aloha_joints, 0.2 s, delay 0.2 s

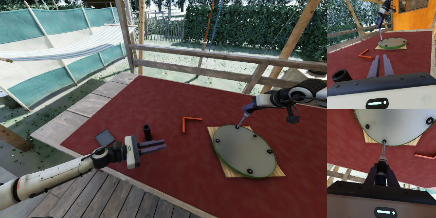R joints 108 61 -124 87 -98 41 -148, 629 -418 182, 56 0 -83, -1 100 -1, 31. L joints 16 53 -56 110 -36 15 -105, 412 37 109, 41 -89 -20, -91 -42 0, 15. Torso joints 380. Base. Camera 152 7 594, 72 7 -69, 9 -100 0
[0.274, 0.923, -0.982, 1.917, -0.621, 0.256, -1.836, 0.11, 1.883, 1.066, -2.170, 1.514, -1.713, 0.720, -2.590, 0.24, 0.380, 0.000, 0.000, 0.000]

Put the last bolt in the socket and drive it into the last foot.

[0.272, 0.923, -0.981, 1.918, -0.620, 0.257, -1.838, 0.11, 1.877, 1.065, -2.170, 1.513, -1.718, 0.716, -2.586, 0.00, 0.380, 0.000, 0.000, 0.000]
